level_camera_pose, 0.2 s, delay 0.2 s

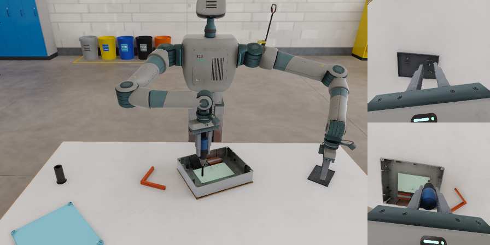R 84 701 1062, 0 100 0, -92 0 -38, 37. L 684 859 1094, 0 100 0, -43 0 -90, 34. Base. Camera 896, 0 46 89, 100 1 0
R521675515500600500408500462037 L671715523500600500457500410034 B500500500

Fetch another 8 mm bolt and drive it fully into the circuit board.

R521677515500600500408500462000
